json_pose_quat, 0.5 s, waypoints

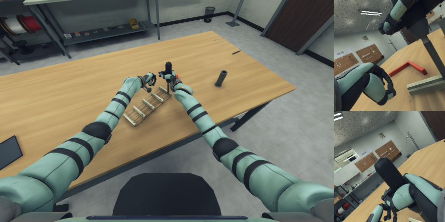R 674 36 164, 45 89 -10, 89 -45 -4, 0, tips 12 35 100, 17 32 101, 3 25 97. L 716 78 56, 32 -38 -87, -87 25 -43, 0, tips 15 -35 90, 16 -44 91, 5 -36 58. Base. Head 0 48. Camera 144 0 579, 55 0 -83, 0 -100 0
{"right": {"position": [0.674, 0.036, 0.164], "rotation": [0.362, -0.640, -0.378, -0.562], "gripper": 0.000, "thumb": [0.012, 0.035, 0.100], "index": [0.017, 0.032, 0.101], "middle": [0.003, 0.025, 0.097]}, "left": {"position": [0.716, 0.078, 0.056], "rotation": [0.022, -0.558, 0.789, -0.254], "gripper": 0.000, "thumb": [0.015, -0.035, 0.090], "index": [0.016, -0.044, 0.091], "middle": [0.005, -0.036, 0.058]}, "base": [0.000, 0.000, 0.000], "head": [0.001, 0.838]}

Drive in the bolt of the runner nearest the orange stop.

{"right": {"position": [0.674, 0.036, 0.160], "rotation": [0.364, -0.639, -0.376, -0.564], "thumb": [0.023, 0.053, 0.092], "index": [0.008, 0.012, 0.084], "middle": [0.002, 0.022, 0.095]}, "left": {"position": [0.717, 0.077, 0.055], "rotation": [0.023, -0.553, 0.793, -0.254], "thumb": [0.015, -0.036, 0.089], "index": [0.017, -0.042, 0.090]}, "base": [0.000, 0.001, 0.000], "head": [-0.007, 0.838]}
